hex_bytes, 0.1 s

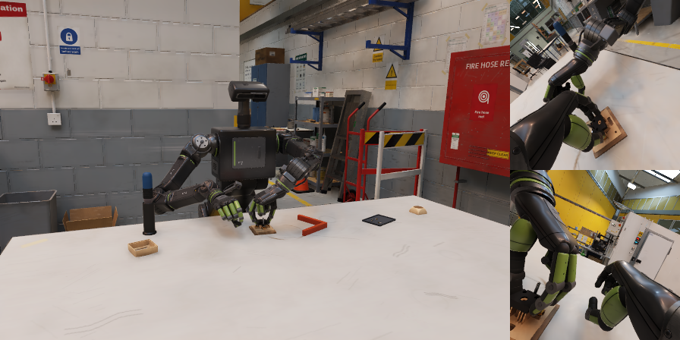R -42 422 1193, 46 74 -49, 19 -62 -76, 10, tips 17 30 107, 18 65 108, 6 44 74, -10 40 66, -21 39 60. L 33 429 1274, -7 100 5, 98 6 17, 27, tips 15 -27 124, 24 -70 125, 6 -68 125, -10 -43 56, -22 -42 51. Base. Camera 468, 0 19 98, 100 -1 0

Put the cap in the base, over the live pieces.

800800800800800800E6B800800800800800800800800800800800800800800800800800800800800800DFF7FE84680E8008008008017D980E800800800800800800800800800
